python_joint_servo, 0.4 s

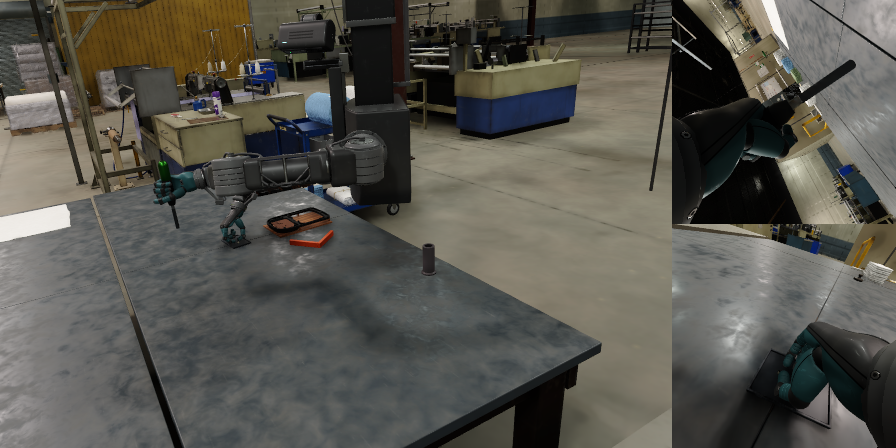R joints 32 42 -30 61 91 -67 -46, 566 -345 5, -22 26 -94, 75 67 0, 1, tips 18 35 106, 18 60 108, 7 43 74, -10 40 66. L joints 90 12 -103 86 6 -90 15, 683 58 337, 58 81 -9, -81 58 2, 0, tips 35 -64 103, 20 -38 68, 6 -37 67, -9 -34 61. Torso joints 342. Base. Camera 30 1483 772, 7 -93 -36, -100 -4 -8
right.servo_j([0.564, 0.731, -0.532, 1.063, 1.585, -1.173, -0.809])
right.gripper.move(0.001)
right.move_thumb(0.018, 0.035, 0.106)
right.move_index(0.018, 0.060, 0.108)
right.move_middle(0.007, 0.043, 0.074)
right.move_ring(-0.010, 0.040, 0.066)
left.servo_j([1.575, 0.202, -1.796, 1.502, 0.113, -1.579, 0.261])
left.gripper.move(0.000)
left.move_thumb(0.035, -0.064, 0.103)
left.move_index(0.020, -0.038, 0.068)
left.move_middle(0.006, -0.037, 0.067)
left.move_ring(-0.009, -0.034, 0.061)
torso.move(0.342)
base.move(0.000, 0.000, 0.000)

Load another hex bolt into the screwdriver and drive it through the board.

right.servo_j([0.563, 0.722, -0.533, 1.045, 1.584, -1.168, -0.824])
right.move_middle(0.006, 0.043, 0.074)
left.servo_j([1.575, 0.203, -1.792, 1.502, 0.117, -1.577, 0.261])
left.move_thumb(0.034, -0.065, 0.103)
left.move_index(0.022, -0.047, 0.057)
left.move_middle(0.006, -0.046, 0.058)
left.move_ring(-0.010, -0.042, 0.054)
